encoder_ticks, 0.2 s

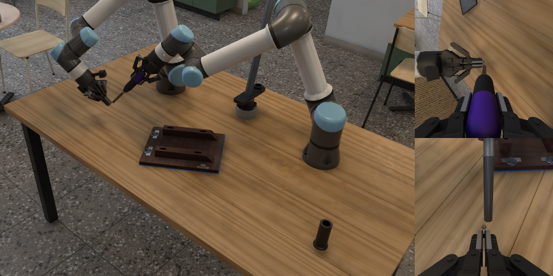R joints -31 12 115 89 71 23, 463 -417 863, -33 57 -76, 87 50 0, 2. L joints 54 26 94 163 87 86, 390 -284 995, 35 -57 -74, -37 64 -67, 31. Camera 1465 943 1866, -63 -50 -59, -64 77 4
1695,2186,3351,3064,2860,2304,2,2662,2347,3118,3898,3036,3024,31

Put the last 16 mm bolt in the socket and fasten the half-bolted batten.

1697,2186,3351,3064,2859,2306,0,2662,2347,3119,3900,3037,3023,21
